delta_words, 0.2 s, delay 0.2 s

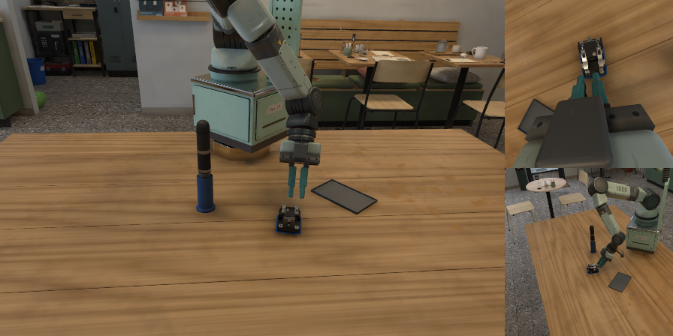R 119 450 760, -8 84 -53, -99 -1 13, 15. Camera 508, 1 45 89, 100 -3 0

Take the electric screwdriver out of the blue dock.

R left 34 up 75 near 3 tipaway 5 ccw 2 tipright 1 open 40
